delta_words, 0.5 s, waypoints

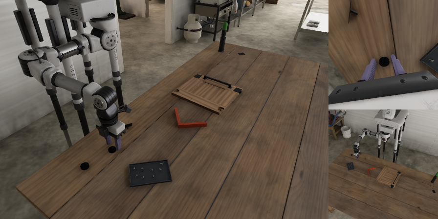R -200 647 629, 0 100 1, 83 0 -55, 42. Base. Camera 672, 0 60 80, 100 0 0

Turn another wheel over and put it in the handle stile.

R left 1 down 13 tipaway 0 B500500500
